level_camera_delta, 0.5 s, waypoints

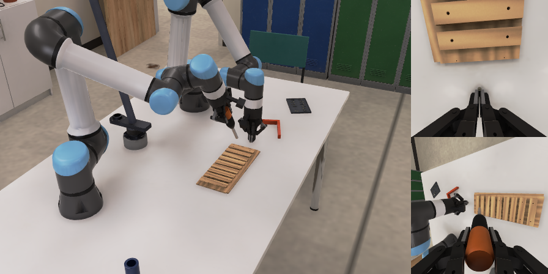R 59 752 1392, 27 84 46, -39 54 -75, 33. L 179 987 1625, 0 100 1, -85 -1 52, 2. Camera 1013, -1 52 85, 100 2 0

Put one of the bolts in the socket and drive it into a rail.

R533519565500501500481 L504474505489503518498
